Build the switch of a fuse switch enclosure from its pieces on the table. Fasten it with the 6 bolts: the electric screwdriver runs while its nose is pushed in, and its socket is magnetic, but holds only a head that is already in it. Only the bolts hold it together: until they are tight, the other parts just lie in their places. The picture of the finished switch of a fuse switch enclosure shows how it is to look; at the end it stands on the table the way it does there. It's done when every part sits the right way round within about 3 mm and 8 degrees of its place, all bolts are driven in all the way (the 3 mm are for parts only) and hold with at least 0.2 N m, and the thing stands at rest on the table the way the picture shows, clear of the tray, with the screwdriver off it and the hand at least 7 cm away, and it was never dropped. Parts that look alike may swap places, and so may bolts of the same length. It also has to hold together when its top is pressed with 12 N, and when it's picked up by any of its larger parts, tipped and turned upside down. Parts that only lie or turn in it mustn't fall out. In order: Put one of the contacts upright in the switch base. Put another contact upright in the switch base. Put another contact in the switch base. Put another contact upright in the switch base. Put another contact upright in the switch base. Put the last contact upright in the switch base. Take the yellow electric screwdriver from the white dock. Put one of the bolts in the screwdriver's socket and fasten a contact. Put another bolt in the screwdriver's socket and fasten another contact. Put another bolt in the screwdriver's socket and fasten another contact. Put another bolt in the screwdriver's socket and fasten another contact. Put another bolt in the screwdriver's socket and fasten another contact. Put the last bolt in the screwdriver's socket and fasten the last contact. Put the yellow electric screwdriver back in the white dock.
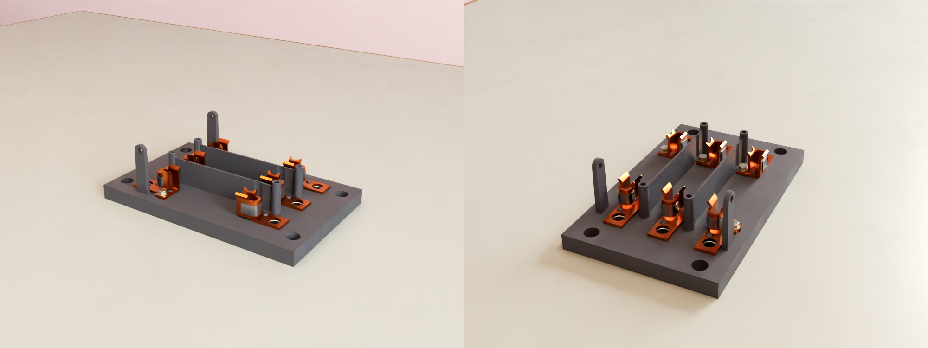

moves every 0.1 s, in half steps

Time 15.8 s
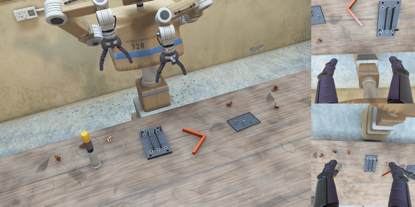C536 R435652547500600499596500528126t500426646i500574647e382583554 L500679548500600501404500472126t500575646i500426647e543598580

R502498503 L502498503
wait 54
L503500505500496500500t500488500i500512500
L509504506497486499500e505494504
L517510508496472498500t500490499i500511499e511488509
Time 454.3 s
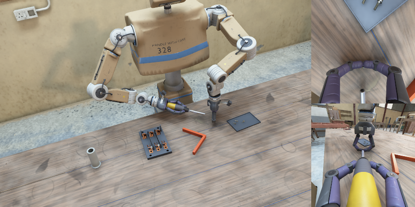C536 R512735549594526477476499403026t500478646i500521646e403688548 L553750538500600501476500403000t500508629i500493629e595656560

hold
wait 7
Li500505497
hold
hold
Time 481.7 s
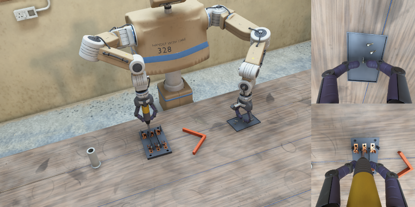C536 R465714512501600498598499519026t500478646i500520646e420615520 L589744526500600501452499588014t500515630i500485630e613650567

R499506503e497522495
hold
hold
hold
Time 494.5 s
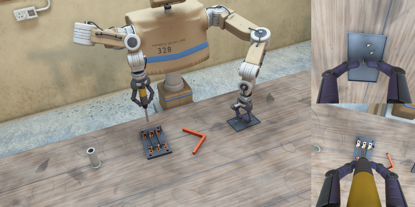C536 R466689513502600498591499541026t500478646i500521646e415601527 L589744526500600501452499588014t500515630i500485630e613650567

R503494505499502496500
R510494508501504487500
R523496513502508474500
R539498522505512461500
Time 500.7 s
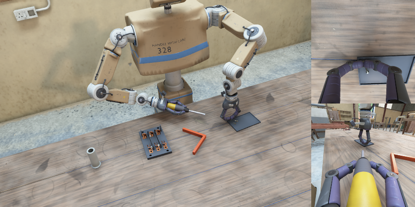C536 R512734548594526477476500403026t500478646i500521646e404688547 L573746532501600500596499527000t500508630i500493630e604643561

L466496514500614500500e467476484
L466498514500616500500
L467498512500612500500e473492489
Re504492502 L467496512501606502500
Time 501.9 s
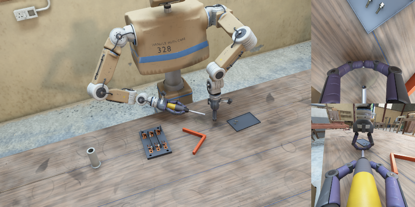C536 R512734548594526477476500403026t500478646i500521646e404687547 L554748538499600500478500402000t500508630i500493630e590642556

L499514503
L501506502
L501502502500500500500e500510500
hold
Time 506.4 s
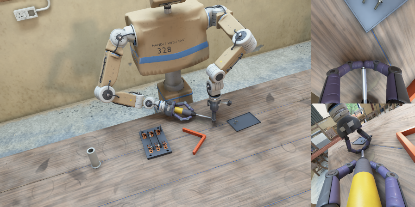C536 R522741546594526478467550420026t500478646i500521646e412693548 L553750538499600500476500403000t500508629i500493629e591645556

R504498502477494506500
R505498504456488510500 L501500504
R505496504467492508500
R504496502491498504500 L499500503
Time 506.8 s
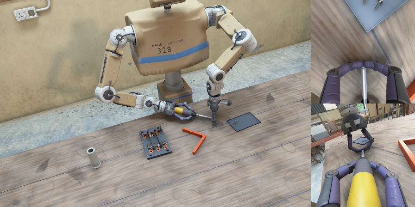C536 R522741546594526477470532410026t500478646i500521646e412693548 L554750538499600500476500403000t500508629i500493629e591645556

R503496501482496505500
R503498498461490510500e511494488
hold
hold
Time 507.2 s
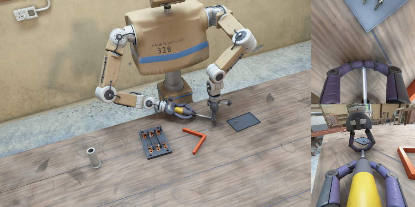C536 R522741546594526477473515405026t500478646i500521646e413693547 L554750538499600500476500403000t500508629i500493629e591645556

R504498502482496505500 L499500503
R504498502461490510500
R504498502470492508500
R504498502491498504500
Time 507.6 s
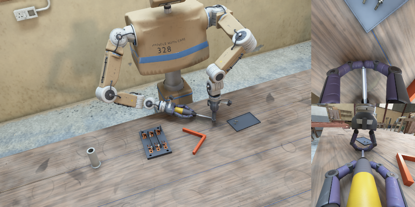C536 R522741546594525477477498403026t500478646i500521646e414693546 L554750538499600500476500403000t500508629i500493629e591645556

R504498502482496505500
R504498499461490510500
R504496499470492508500
R504496499491498504500
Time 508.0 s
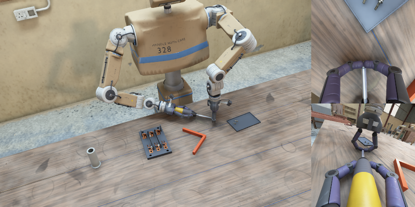C536 R522741546594525476481480404026t500478646i500521646e414693546 L554750538499600500476500403000t500508629i500493629e591645556

R504496502482496505500e509498489
R504496502461490510500
hold
hold
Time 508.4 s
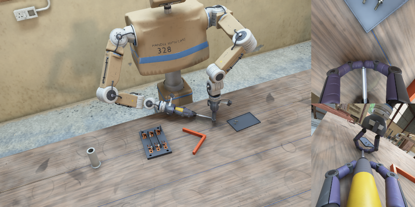C536 R522741546594525476486464408026t500478646i500521646e416692545 L554750538499600500476500403000t500508629i500493629e591645556

R504498502482496505500 L499502503
R499498503461490510500
L499500503
R501496502495498503500
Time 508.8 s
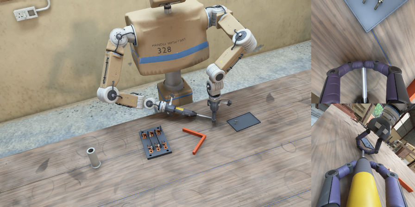C536 R523741546594524476492447415026t500478646i500521646e416692544 L553750538499600500476500403000t500508629i500493629e591645556

R501496502507500500500 L499502503
R501498502504500499500 L499500503
hold
hold
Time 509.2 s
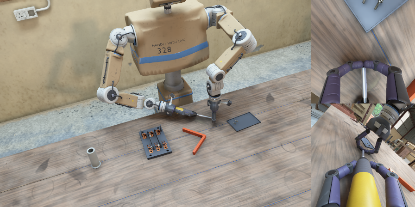C536 R523741546594525476491450414026t500478646i500521646e416692544 L553750538499600500476500403000t500508629i500493629e591645556

hold
R501496502511502498500
R500496500536508493500
R500498500540510492500
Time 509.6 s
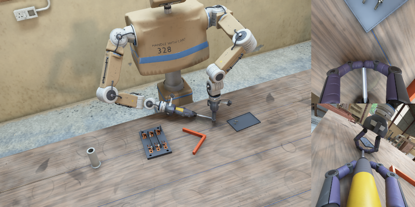C536 R522741545594525477487464408026t500478646i500521646e416692545 L553750538499600500476500403000t500508629i500493629e591645556

R500498500518504498500
R501496502509502499500e504498495 L501502504
R501494502529508493500 Li500506496
R501494502538510491500
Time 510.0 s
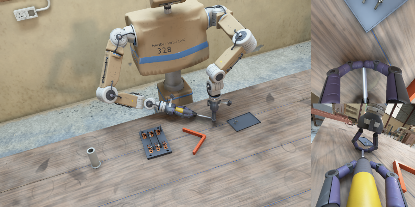C536 R522741545594525477481481404026t500478646i500521646e415693545 L553750538499600500476500403000t500509629i500493629e591645556

R501496502517504496500
R502496503509502499500 L501500504
R504496507529508493500
R504496507538510491500
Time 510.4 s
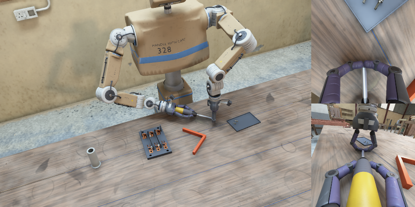C536 R523741546594526477476498403026t500478646i500521646e414693546 L553750538499600500476500403000t500509629i500494628e591645556

R504498507517504496500e504500499 L499502503i500505497
R503498505509502499500
R502498503529506493500
R502498503538508491500
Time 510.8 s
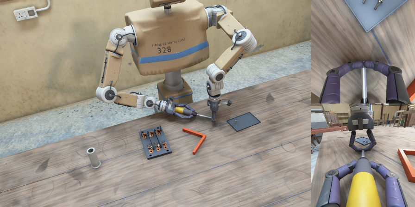C536 R523741546594526477472516405026t500479646i500521646e414693547 L553750538499600500476500403000t500508629i500493628e591645556

R502498503517504496500t500521492
R501498502509500499500
R500496500530506494500
R500496500538508491500e498496497
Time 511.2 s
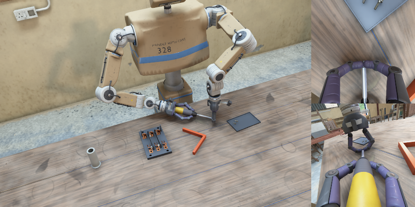C536 R523741546594526477469532411026t500478646i500521646e413694548 L553750538499600500476500403000t500508629i500493628e591645556

R501496502517504496500
R503496501511502498500
R503498501530506494500
R501498502538508491500
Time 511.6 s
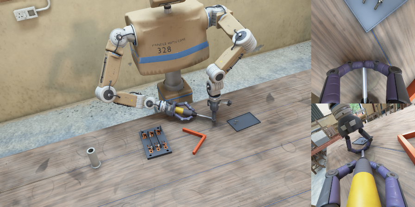C536 R523741546594526478467548419026t500478646i500521646e413693548 L553750538499600500476500403000t500508629i500493628e591645556

R501498502517504496500
R502498503498500501500
R502496503494498502500 Li500505498
hold
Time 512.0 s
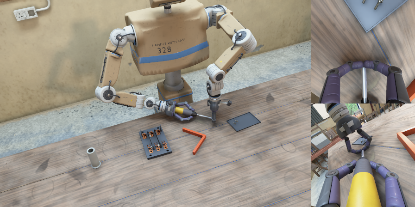C536 R523741546594526478467550420026t500479646i500521646e412694549 L553750538499600500476500403000t500508629i500493628e591645556

hold
L501500504
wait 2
Lt500498500i500504498
L499500503t500499500i500501499
L501498502t500501500i500499500
L501496502t500504500i500497500
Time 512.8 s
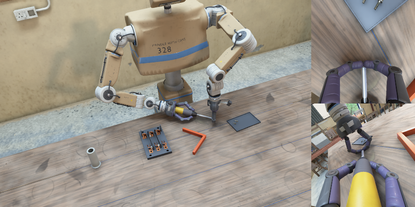C536 R523741546594526478467550420026t500478646i500521646e412694549 L553750538499600500476500403000t500509629i500493629e591645556

L502492503t500506500i500495500
L507484503t500506500i500492501
L510476500
R497492502 L513468498i500496502
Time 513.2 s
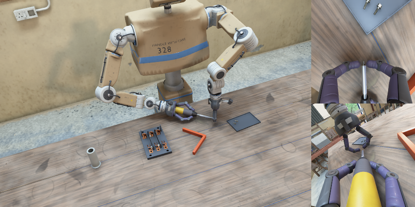C536 R523741546594526478468550420026t500478646i500521646e412694549 L555747538499600500476500403014t500516629i500485629e592643556

R495484503 L518464498
R491476504 L514470500t500501501
R487472506 L509480499
R487472506
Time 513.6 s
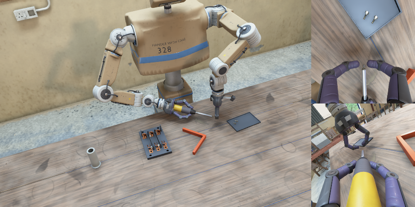C536 R521736547594526478468550420026t500478646i500521646e410692548 L557742537499600500476500403016t500517630i500484631e595638557

R491478504 L501494502
Re499494491
R499494503
hold
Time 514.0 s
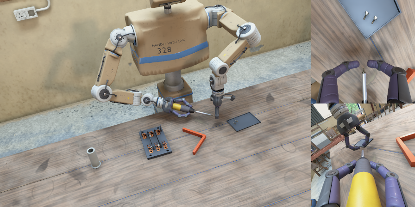C536 R520735547594526478468550419026t500478646i500521646e408691547 L557742537499600500476500403016t500517630i500484631e595638557

hold
hold
hold
hold
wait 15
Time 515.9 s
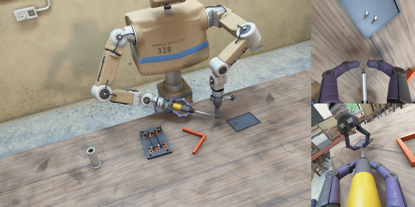C536 R520735547594526478468550419026t500478646i500521646e408691547 L557742537499600500476500403016t500517630i500484631e595638557

hold
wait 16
R500494500499500503500 L501498502500498500500t500498499i500501499
R494488494494496506500 L506498501500490500500t500499500i500501500
R486480483487488513500 L511496498500480500500
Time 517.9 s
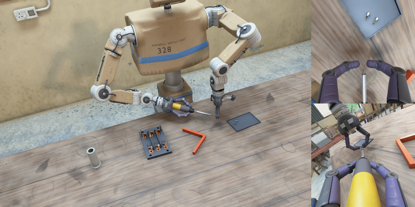C536 R519734546594528479468547418026t500478646i500521646e408690546 L558742537499600500481500402014t500516630i500485630e596638557

R473466467477476523500 L517494496500464500500
R464452457470466530500 L521494495500450500500
R456442450465458533500 L527494494500434500500
R453438448461454536500 L533496492500424500500
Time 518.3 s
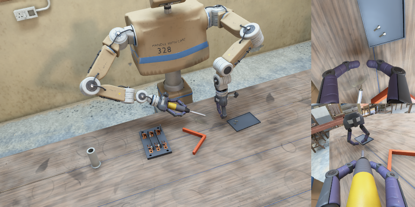C536 R511725537589544494483521404026t500478646i500521646e400672535 L563741535499600500520500402014t500516630i500485631e600640559

R451436449457450536500e479368451 L538494491500418500500
R453436452452448537500 L536494493499420498500
R454438456450446536500 L534492494499422498500
R456440460450444536500 L534492494500424500500
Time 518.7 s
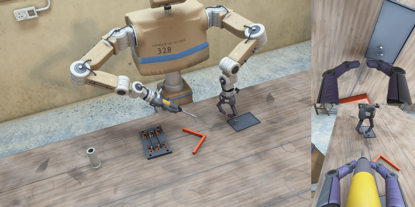C536 R501714528576565506518488402026t500478646i500521646e396647527 L570740533500600500569500428014t500516630i500485631e605642561

R458444466451444535500 L536494493500422500500e519504511
R460444469451442535500 L537494490500420500500
R464450476456446532500 L534494489500420500500
R468452481456446532500t500522491e537422487 L532496490500420500500
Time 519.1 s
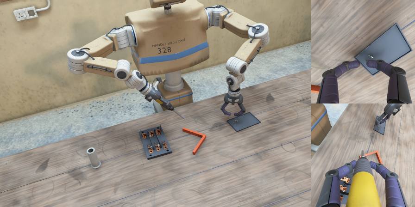C536 R492704521557582507557467425026t500478646i500521646e400630525 L577739531500600500597500477014t500516630i500485631e610643564

R468456488457444534500 L532504493499430498500
R466458492459440535500 L525510495499444498500
R463462491464436536500e553426496 L516516499500464500500
R463464489471434539500 L510518500500480500500
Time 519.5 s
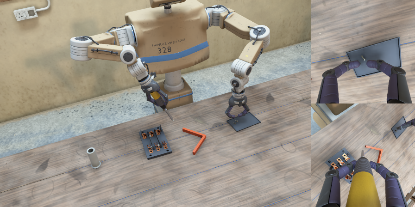C536 R484697519533594502589470467026t500478646i500521646e408615524 L582742529500600500599500513014t500516630i500485631e611646565

R464468486476434540500 L504516502
R466476485482438538500 L499512503
R469486487487446535500 L499506503
R478500493492458527500
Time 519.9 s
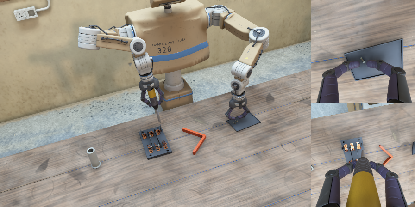C536 R477694515510599500599490506026t500478646i500521646e419605524 L582745529501600500599499514014t500516630i500485631e611648565

R485516496496472519500e543492495
R492524498498484511500
R496524501
R499516503
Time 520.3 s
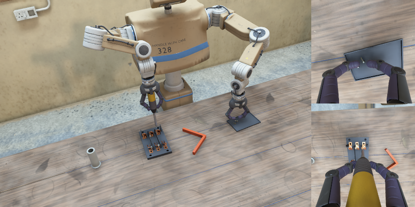C536 R475699514501600499598499520026t500478646i500521646e425605522 L582745529501600500599499514014t500516630i500485631e611649565

R499508503
hold
hold
hold
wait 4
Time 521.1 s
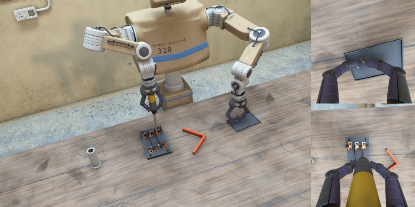C536 R475700514501600499598499520026t500478646i500521646e426606522 L582745530501600500599499514014t500516630i500485631e611649565

hold
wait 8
R499498503
R498504504
R498514504
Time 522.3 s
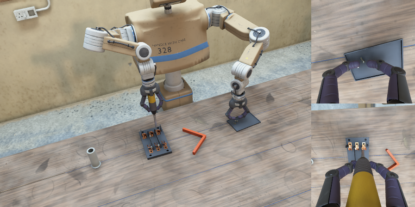C536 R475701515501600499598499520026t500478646i500521646e426606522 L582745530501600500599499514014t500516630i500485631e611649565

R498522504498500501500
R498524504
R499520503
R498514501
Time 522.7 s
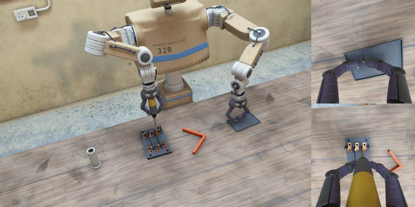C536 R474707515501600498598500520026t500478646i500521646e427610520 L582745530501600500599499514014t500516630i500485631e611649565

R498506501
R499500503
R499498503
hold
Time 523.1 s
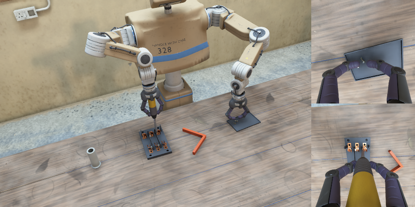C536 R474708515501600498598500520026t500478646i500521646e427611519 L582745530501600500599499514014t500516630i500485631e611649565

R499496503
hold
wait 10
R499496503
R499500503
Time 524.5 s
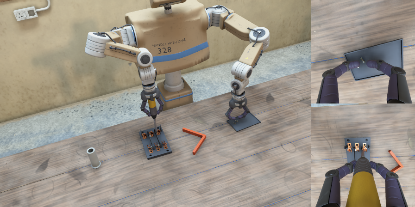C536 R474708515501600498598500520026t500478646i500521646e427611519 L582745530501600500599499514014t500516630i500485631e611649565

R499504503
R501506502
R502508503
R501506504
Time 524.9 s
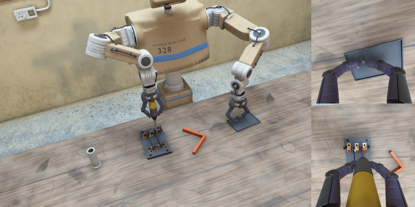C536 R474710515501600498598500520026t500478646i500521646e427612519 L582745530501600500599499514014t500516630i500485631e611649565

R499504503
R499502503
R499502503
hold
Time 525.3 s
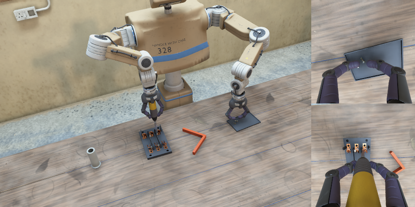C536 R474712515501600498598500520026t500478646i500521646e428614518 L582745530501600500599499514014t500516630i500485631e611649565

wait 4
R501498504
R502502503
R501506502
R501506502
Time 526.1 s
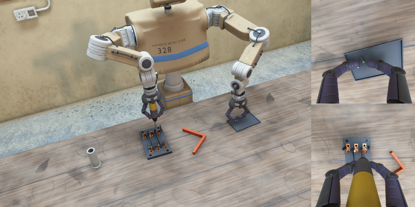C536 R475713515501600498598500520026t500478646i500521646e428614518 L582745530501600500599499514014t500516630i500485631e611649565

R499506503
R499506503
R499508503
hold
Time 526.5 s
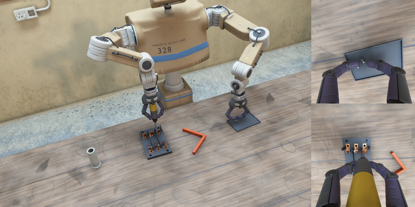C536 R475714515501600498598500520026t500478646i500520646e429615518 L582745530501600500599499514014t500516630i500485631e611649565

Ri500468484
R499504503
hold
hold
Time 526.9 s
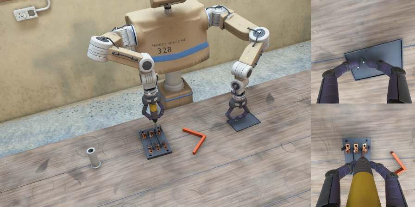C536 R475714515501600498598500520026t500478646i500520646e429616518 L582745530501600500599499514014t500516630i500485631e611649565

R498504504
hold
hold
R499504503
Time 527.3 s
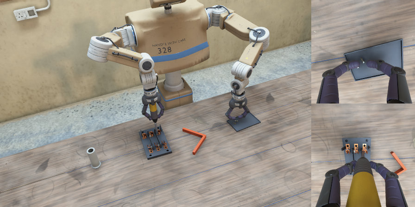C536 R475714515501600498598500520026t500478646i500520646e429616518 L582745530501600500599499514014t500516630i500485631e611649565

hold
R499506503
hold
hold
